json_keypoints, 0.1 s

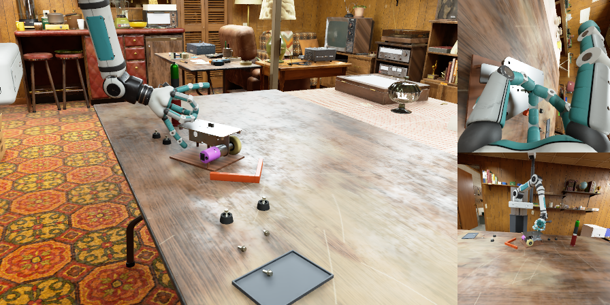R 616 255 126, 86 -34 -38, -22 -92 33, 4, tips 0 -10 131, 99 -32 140, 4 5 131, -8 10 132, -100 -33 139. Base. Camera 230 -858 437, 38 86 -35, 92 -40 0
{"arm": {"points": [512.7, 295.3, 171.0, 618.8, 265.5, 122.0, 613.5, 243.5, 129.8], "thumb": [0.0, -10.5, 131.5], "index": [99.2, -32.2, 139.6], "middle": [4.4, 4.8, 131.2], "ring": [-8.0, 10.3, 131.6], "little": [-100.2, -32.5, 138.9]}, "base": [0.0, 0.0, 0.000]}

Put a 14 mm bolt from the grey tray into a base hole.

{"arm": {"points": [513.2, 293.2, 167.8, 619.2, 262.8, 119.0, 614.2, 241.9, 126.4], "thumb": [0.0, -10.4, 130.8], "index": [99.3, -32.2, 139.6], "middle": [3.7, 5.1, 130.9], "ring": [-6.8, 9.1, 130.6], "little": [-100.0, -32.3, 139.1]}, "base": [0.0, 0.1, -0.001]}
